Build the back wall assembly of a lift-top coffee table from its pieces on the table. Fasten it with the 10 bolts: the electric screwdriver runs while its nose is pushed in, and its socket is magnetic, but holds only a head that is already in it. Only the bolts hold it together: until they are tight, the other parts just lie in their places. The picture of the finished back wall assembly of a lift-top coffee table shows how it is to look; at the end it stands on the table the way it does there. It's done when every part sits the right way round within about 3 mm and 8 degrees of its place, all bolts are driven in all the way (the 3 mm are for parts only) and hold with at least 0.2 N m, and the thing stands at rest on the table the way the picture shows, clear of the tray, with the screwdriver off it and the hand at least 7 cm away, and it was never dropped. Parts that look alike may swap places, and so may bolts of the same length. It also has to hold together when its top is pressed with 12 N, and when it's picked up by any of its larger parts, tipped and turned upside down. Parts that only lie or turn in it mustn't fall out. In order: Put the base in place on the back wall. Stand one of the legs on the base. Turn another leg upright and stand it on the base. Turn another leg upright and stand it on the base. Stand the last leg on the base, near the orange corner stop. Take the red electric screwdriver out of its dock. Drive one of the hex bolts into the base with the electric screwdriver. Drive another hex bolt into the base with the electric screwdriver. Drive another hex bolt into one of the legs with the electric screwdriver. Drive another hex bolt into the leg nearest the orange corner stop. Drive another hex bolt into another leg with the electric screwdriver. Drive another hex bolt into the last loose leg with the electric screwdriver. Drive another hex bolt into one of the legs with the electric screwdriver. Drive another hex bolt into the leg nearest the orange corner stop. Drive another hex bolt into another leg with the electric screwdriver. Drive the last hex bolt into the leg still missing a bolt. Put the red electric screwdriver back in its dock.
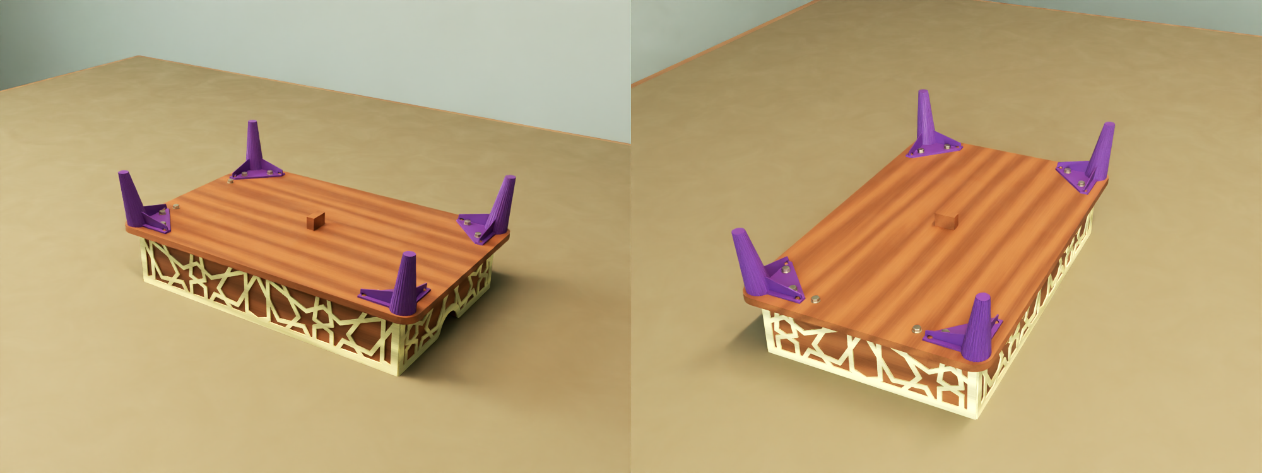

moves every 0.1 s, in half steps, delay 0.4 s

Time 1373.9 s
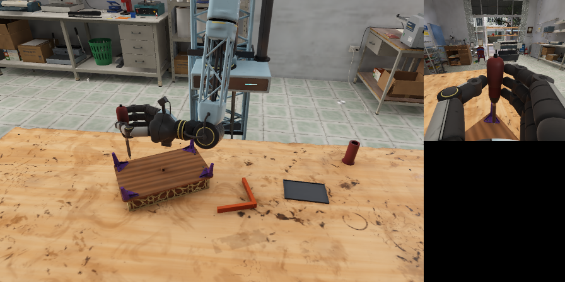C534 R431615450404502526527507596029t500474675i530526678m500527678r470525677e512507479

hold
hold
hold
hold
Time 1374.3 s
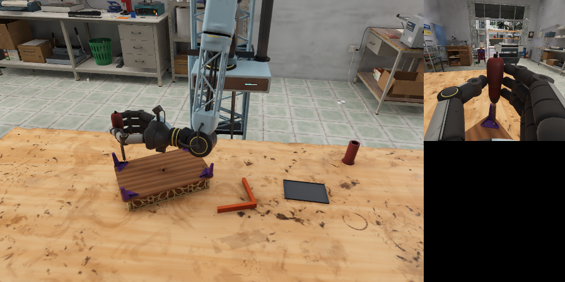C534 R427620451403499525525504597029t500474675i530526678m500527678r470525677e510513474

hold
hold
hold
hold
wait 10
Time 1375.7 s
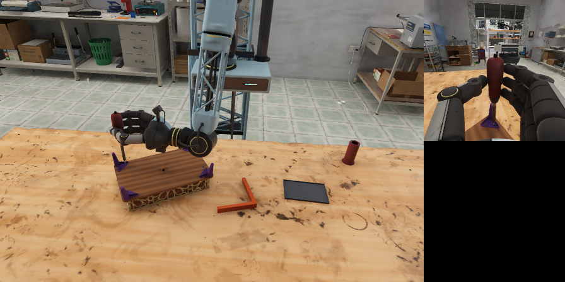C534 R427620451403499525525504597029t500474675i530526678m500527678r470525677e510513474

hold
hold
hold
hold
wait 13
